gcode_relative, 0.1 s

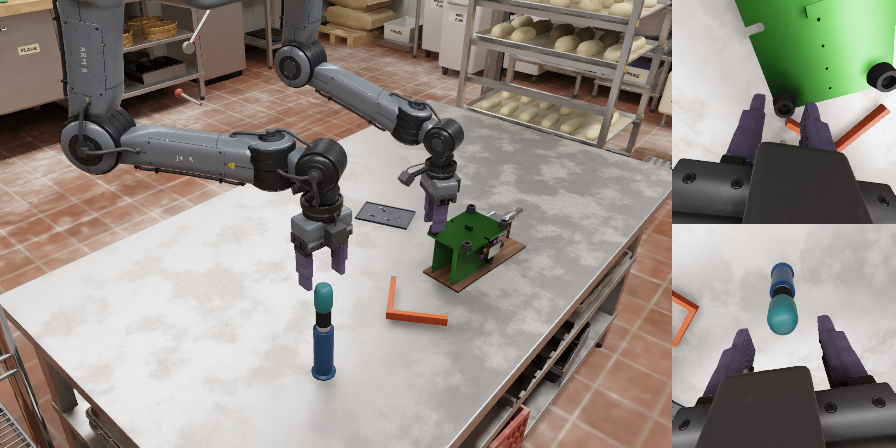R 314 -123 998, 0 0 -100, -28 -96 0, 62. L 337 291 900, 0 0 -100, 75 -66 0, 36. Base. Camera 787 -795 1616, -47 71 -53, 83 56 1

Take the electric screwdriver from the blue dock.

T1 G91 G1 X-0.1 Y-0.2 Z-11.8 A0.0 B0.0 C0.0 S62.9
T2 G91 G1 X0.3 Y-0.4 Z10.2
